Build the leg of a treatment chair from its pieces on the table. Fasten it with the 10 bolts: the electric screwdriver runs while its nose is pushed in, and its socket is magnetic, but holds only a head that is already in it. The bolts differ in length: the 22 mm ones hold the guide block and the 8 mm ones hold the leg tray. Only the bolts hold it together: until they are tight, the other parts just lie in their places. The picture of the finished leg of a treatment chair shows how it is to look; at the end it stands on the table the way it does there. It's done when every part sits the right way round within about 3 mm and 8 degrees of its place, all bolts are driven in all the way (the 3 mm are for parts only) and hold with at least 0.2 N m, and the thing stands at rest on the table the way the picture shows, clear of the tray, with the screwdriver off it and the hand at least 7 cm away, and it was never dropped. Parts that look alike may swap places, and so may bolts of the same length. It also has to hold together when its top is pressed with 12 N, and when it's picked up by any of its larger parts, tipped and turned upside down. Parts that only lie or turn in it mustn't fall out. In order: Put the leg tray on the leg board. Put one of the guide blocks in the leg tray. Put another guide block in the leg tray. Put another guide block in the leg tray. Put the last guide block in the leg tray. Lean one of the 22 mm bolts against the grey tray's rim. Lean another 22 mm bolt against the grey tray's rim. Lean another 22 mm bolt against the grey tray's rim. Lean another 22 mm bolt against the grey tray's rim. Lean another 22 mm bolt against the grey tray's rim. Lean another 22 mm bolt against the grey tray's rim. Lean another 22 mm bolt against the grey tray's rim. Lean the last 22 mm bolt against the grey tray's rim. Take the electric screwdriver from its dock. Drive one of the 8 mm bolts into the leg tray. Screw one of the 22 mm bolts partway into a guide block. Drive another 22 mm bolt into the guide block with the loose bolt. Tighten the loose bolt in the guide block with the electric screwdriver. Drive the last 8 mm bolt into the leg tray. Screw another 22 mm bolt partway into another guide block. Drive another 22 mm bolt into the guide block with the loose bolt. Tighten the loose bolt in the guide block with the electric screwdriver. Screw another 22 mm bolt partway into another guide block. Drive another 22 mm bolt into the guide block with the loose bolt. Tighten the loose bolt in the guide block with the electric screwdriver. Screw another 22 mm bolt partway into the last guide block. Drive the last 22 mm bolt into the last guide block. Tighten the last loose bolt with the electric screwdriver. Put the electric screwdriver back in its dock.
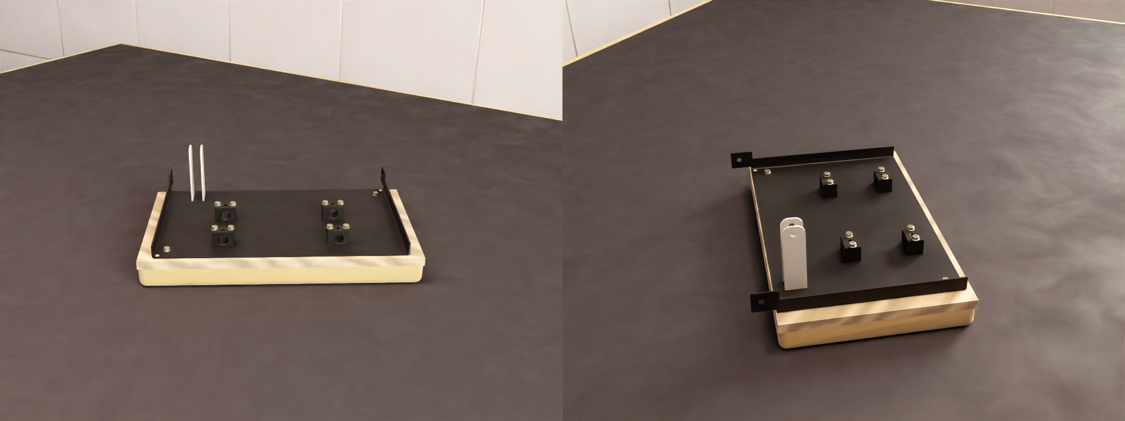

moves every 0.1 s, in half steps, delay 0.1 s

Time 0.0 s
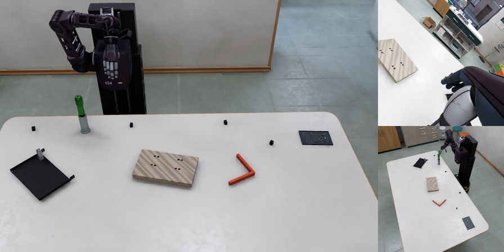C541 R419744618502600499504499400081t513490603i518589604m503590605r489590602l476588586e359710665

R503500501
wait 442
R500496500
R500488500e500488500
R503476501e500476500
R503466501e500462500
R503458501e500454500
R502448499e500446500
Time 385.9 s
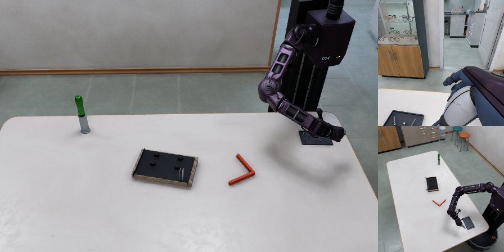C541 R663803579515576564598496481061t513490603i513589604m506537562r492534555l483533550e590758601

R480546559467482502500t500515493i500483489
R480546559465482503500t500514488i500485487
R478546560465482503500t500511488i501490491
R478546560467482502500t500511492i501490497
R476548561467482502500t501511496i502490499
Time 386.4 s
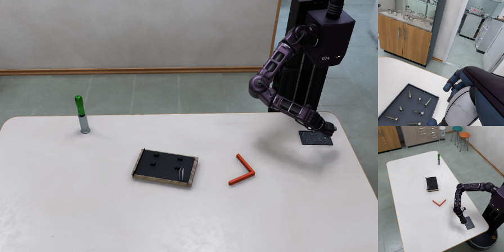C541 R657815591505591541600496497031t513509593i513568592m506537562r492534555l483533550e580758609

R478546558467484502500t501509499i502488500
R479546556468484502500t501510500i501488500
R487542544477488501500i500495500
R492538529486492501500i500495500
R499524513492496501500t500506500
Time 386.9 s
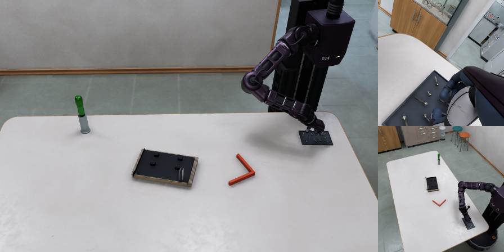C541 R653825602500598518599498511009t514523591i515553592m506537562r492534555l483533550e574759617

Rt500497499i501496499
Rt501504497i502491496m500500498r500500498l500500498
Rt501511493i503486491m500500497
Rt502516492i503485490r500500497
Rt501511495i501493496m500500497l500500498
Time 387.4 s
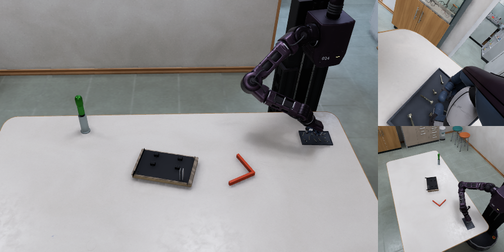C541 R652827603500599516599498512000t515531587i517541586m506537560r492534554l482533549e573760618

Rt500497502i498509505m500499503r500500502l500500501
Rt499497503r500500502
Rt499496503
Rr499500501l500500501
hold
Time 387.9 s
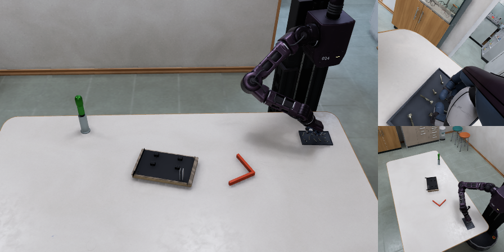C541 R652827603500599516599498512001t514529590i515550591m506536562r492534555l482533549e574760618

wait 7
R503506507
R507518523501498502500e503506501
R509528533
R508530525
R504524511
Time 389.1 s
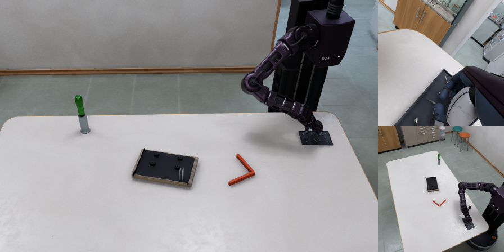C541 R653830606499599516599499513002t514529590i515550591m506536562r491533555l482533550e574761618

R501514504
hold
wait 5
R503500501
R503502501
hold
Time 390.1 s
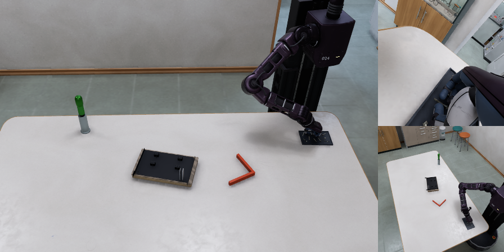C541 R653834608499599516599499513002t514529590i515550591m506536562r491533555l482533550e575763619

hold
Rt500501500i500499500
R500502500t501504499i501497499m500501499r500500499l500500499
Rt501506498i501495498m500500497r500500497l501500498
hold
R503500501t500498501i500501501m499500500r500500499l501500500
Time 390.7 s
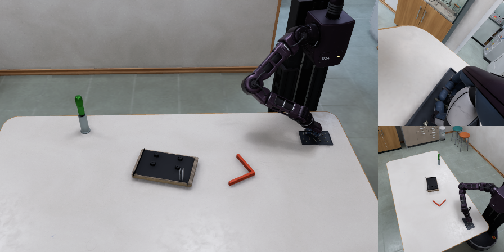C541 R653834608499599516599499513000t515533589i516547590m506536561r491533554l482533549e575763619

Ri499503502m500500502r500500502l500500502
Rt500498501i500501501
Rt500502499i500497499m500501500r500501500l500501500
Rt500504498i500496498m500500497r500500497l501500498
Rt500504499i500496499l501500498
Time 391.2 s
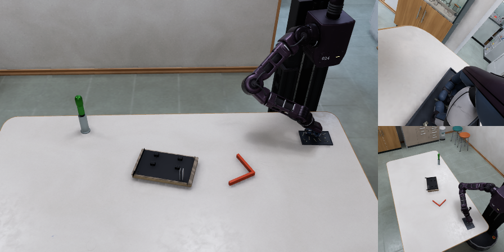C541 R653834608499599516599499513000t515532589i516546590m505537561r491534554l482533549e575763619

Rt500499502i500502502m500500502r500500502l500500501
Ri499503502m500500502r500500502
Rt499497502i499504502
Rm500500501r500500501l500500501
hold
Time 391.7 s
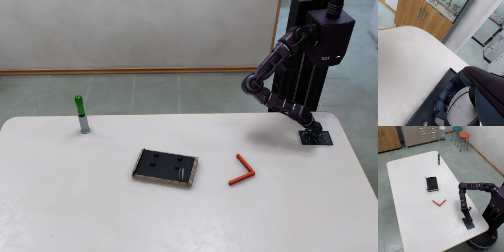C541 R654834608499599516599499513000t515532590i516547591m506536561r491534555l482533550e575763619

Rt500498502
hold
R500500500
R500498500i500502501
R500498500t500498501i500501501
hold
Ri500499499
Ri500498499
hold
Ri500499500
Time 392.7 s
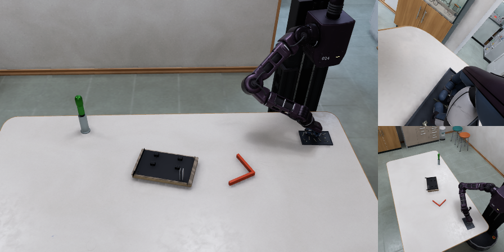C541 R653833608499599516599499513000t515530591i515548592m506536562r492534555l482533550e575763619

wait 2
Rt500505499i501495499
hold
Rt500505499
Rt500500499i500499500
R501498502t500501498i500498498m500500498r500500499l500500499
R501494502r500500498l500500498
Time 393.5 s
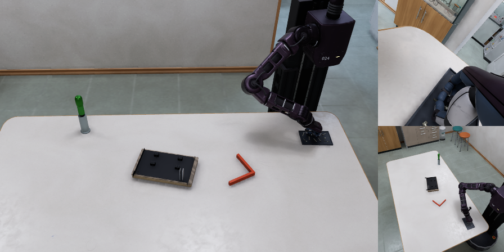C541 R653833608499599516599499513000t515534591i516545592m506536562r492534555l482533550e575763619

R501490502t500502499i500498499m500500497
R502486499m500500497r500500498l501500498
R502486499r500500498l501500498
Rr500501498
Rm500500499
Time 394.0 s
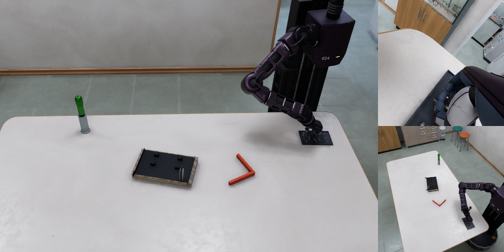C541 R653831608499599516599499513000t514533590i516544592m506537558r492533553l482533548e574762619

Rr500501499
hold
Rl500501499
hold
R503498503498502501500
R508494505494504500500
R512492508487506499500
R520494512478510498500i501497498
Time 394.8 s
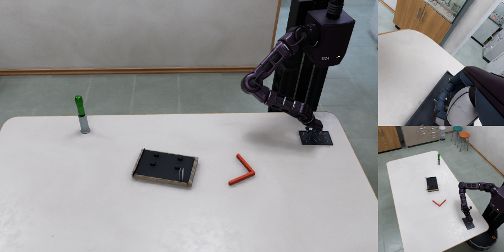C541 R654830608499599514599499511000t514533590i516544592m506537558r492535551l482534546e574762619

R524498517471514498500
R529498519470514499500
R525500516471514498500
R521502511478512498500
R514504508485508499500
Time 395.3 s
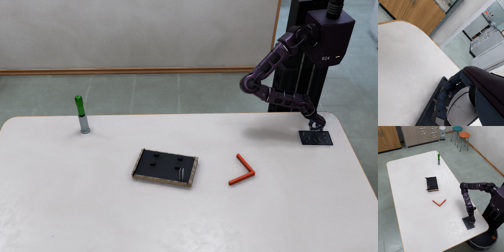C541 R659829610501600493600500501000t514533590i516544591m506537557r492535551l482534546e574767626

R508504505
hold
hold
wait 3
R501502502
R502508510499500498500t501502500
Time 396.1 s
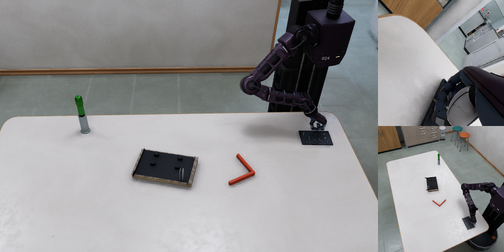C541 R660829611500599487600499498000t514533590i516544591m506537557r492535551l482534546e575770629

R502514516
R501516514
R501512508t500501499i500499499
Rt500500499i500499500
R503502501t500498499i500502500
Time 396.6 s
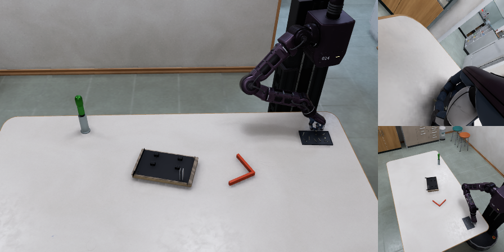C541 R660832614501599486600498498000t515533591i516544591m506537557r492535551l482534546e575771631

Ri500503500
hold
Ri500503500m500500502r500500502l500500501
Rt500497500i499504500m500500503l500499502
Rm500500504r500500503l500499503
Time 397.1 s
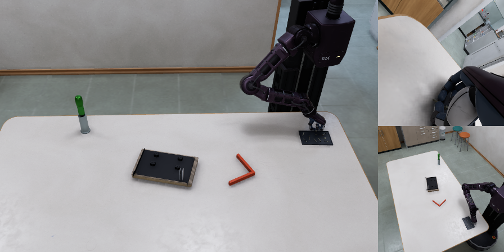C541 R660832614501599486600498498000t515531590i516547591m506536558r492534551l482534546e575772631

hold
Rr500500502l500499502
Rl500500501
Rm500500501
Rr500499501
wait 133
R502498499
R501484497500504500500
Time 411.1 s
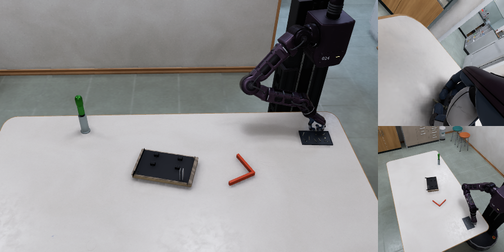C541 R660832614501599486600498498003t515528590i515550591m506536562r492533556l482533550e575772631

R502468495503510501500
R504466494506520500500
R507474491510528498500
R508484488512534498500
R508486486512536498500
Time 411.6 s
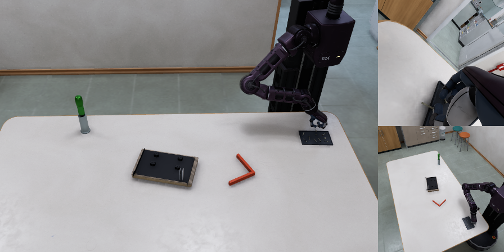C541 R660827613500600491599498483003t515528590i515550591m506536562r492533556l482533550e574771631

R508488488512536498500
R506490489512536498500
R506492489513536499500
R506494487513536499500
R506496487512536498500
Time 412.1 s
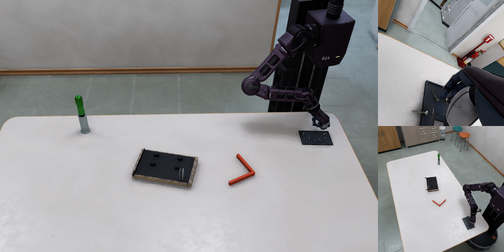C541 R661824611501600502589500454003t515528590i515550591m506536562r492533556l482533550e577775634

R506498487512536498500
R505500490512536498500
R505502490513536499500
R505504490511534500500
R505508490510532498500
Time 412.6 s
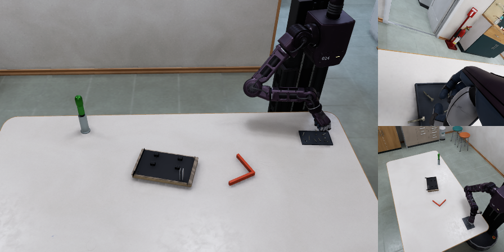C541 R661824609505599512571504430003t515528590i515550591m506536562r492533556l482533550e580780637

R505516492508524499500
R504522494504516500500
R504518499503508501500
hold
hold
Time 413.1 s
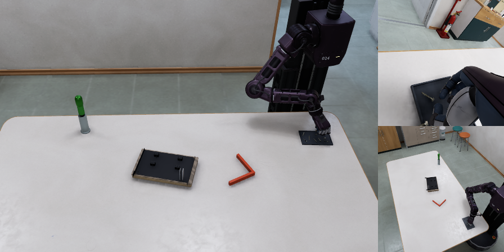C541 R662828608508598516559508420003t515528590i515550591m506536562r492533556l482533550e584784640

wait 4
R506504500
R520512501499498498500
R529522502
R523526504
R511522502
hold
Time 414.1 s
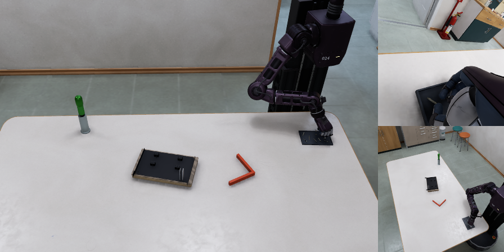C541 R665831608508598515560507421003t515528590i515550591m506536562r492533556l482533550e587787641

R503504501
hold
R502500499500498500500
R502500499
hold
hold
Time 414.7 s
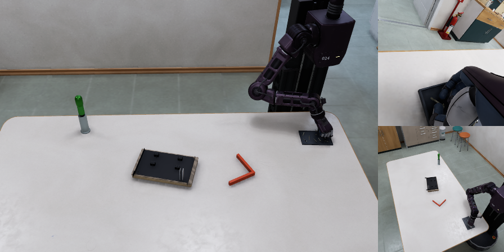C541 R666833608509598515561507421003t515528590i515550591m506536562r492533556l482533550e588787641

hold
hold
R500502500
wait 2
R503502501i500500501
Rt500501500i500499500
Rt500504499i500497499m500500498r500501498l501500499
Ri500497499m500500497r500500497l501500498
Rt500505498i500496498
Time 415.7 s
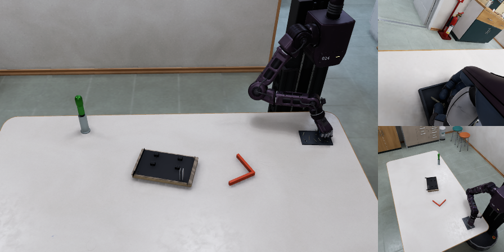C541 R666834608509598515561507421001t515529590i515549591m506536562r492534555l482533549e587787641

Rm500500497r500500498l500500498
Rt500503499i500498499m500500497r500500498l500500498
R502500499i500498500r500500498
Rm500500497r500500498l501500498
Rt500502500i500498500r500500498
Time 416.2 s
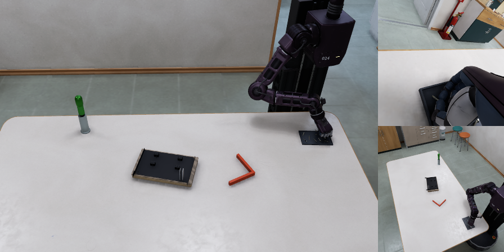C541 R666834608508598515561507421000t515534589i516546590m506536557r492534552l482533546e588787641

Rm500500497r500500498l500501498
Rm500501498
Rt500501500i500499500m500501499r500501499e508512527
Rt500500501m500500501l500500501
R501502502i500500501m500500503r500501501
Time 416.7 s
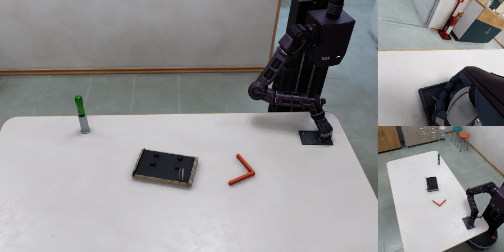C541 R666834608509598515561507421000t515534589i516545590m506537554r492534549l482534544e588787643

Rr500501502l500500502
Rt500501500i500499500
Rt500502499
Ri500498499
hold
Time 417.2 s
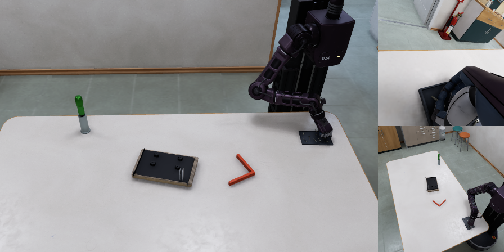C541 R666834608509598515561507421000t515534590i516545591m506537557r492535551l482534546e589788645

R502498499
R502494499
R503488501
R503486501
R503490501
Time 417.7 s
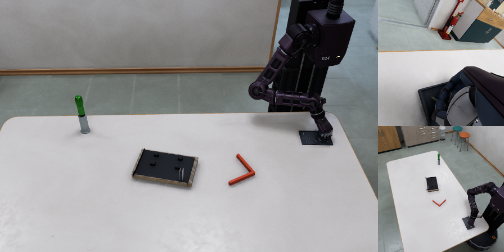C541 R666833608508598516561507421000t515534590i516545591m506537557r492535551l482534546e589788644

hold
hold
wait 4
R500498500498498501500
R496492501496492500500
R493490503494484500500
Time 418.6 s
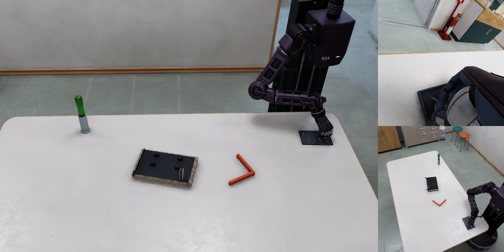C541 R666831609508599515562507421000t515534590i516545591m506537557r492535551l482534546e589788644

R489494504491474499500
R487498505489468500500
R485498506487466499500
R485498506487466499500
R483498507487466499500t500501500
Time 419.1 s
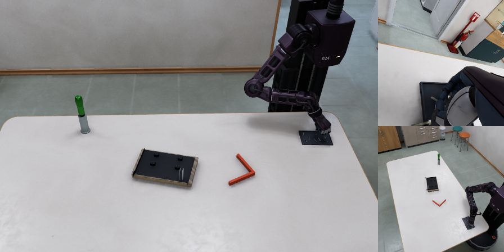C541 R663830609506600508578500437000t515534590i516545591m506537557r492535551l482534546e582783641

R485498506487466499500
R485498506487464499500
R483498507487464501500
R483500507487466501500
R483500507487466501500
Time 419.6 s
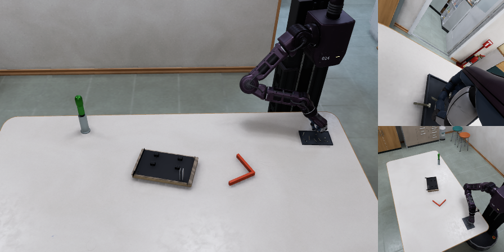C541 R659829609505600498593494463000t515534590i516545591m506537557r492535551l482534546e575775637

R483498505489466498500
R483498505489466498500
R484498504489466498500
R487500505489470500500
R491504504492478501500
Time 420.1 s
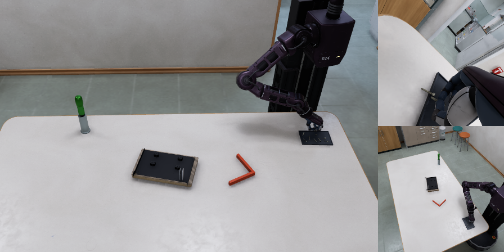C541 R656829609508599489599491492000t515534590i516545591m506537557r492535551l482534546e570767633

R495506504494486500500
hold
hold
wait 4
R500504506501498502500
R499508515
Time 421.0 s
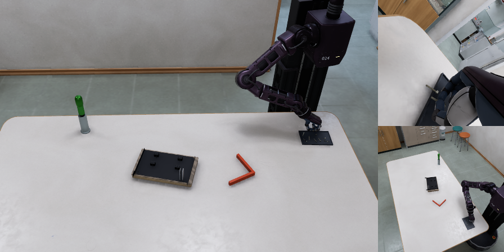C541 R655829610509599486600491501000t515534590i516545591m506537557r492535551l482534546e569764631

R499514520
R502514516500498500500
R503512507i500499500
Rt500499500i500501500
Rt500497500i500503500
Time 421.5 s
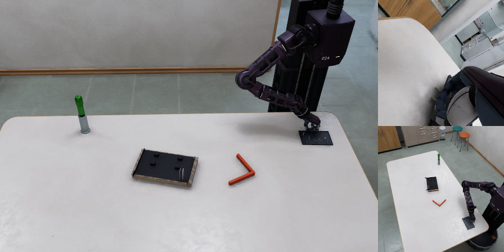C541 R655832613509599486600491502000t515534590i516545591m506537557r492535551l482534546e569765633

Rt500496500i500504500
hold
hold
R500500500t500498501
hold
Rt500498501
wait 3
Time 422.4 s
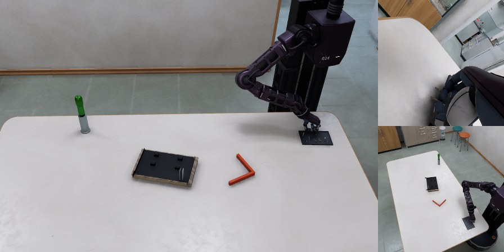C541 R655832613509599486600491502000t515530590i516549591m506537557r492535551l482534546e569765633

hold
hold
hold
Rt500498501
hold
hold
hold
hold
hold
hold
hold
hold
hold
hold
hold
hold
hold
hold
hold
hold
hold
hold
hold
Rt501499501
hold
hold
hold
Rt500499501
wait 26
R503492497503498501500t500500501
R503478492505494502500
R504476481508486505500m500500501r500500501l500500501
R504482471514478509500t500499500m500499503r500499502l500499502
R504492462519472510500i500501500m500499504r500499503
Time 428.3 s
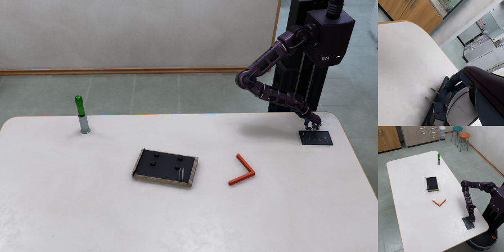C541 R655829611508599490600493506001t515530591i516549591m506537557r492535551l482534546e569763629

R506492459521470509500m499500504l500499502
R507492457520470507500r500500502l500500502
R505492453520468507500
R506492448520468503500m500500501
R504490445519470499500r500500501
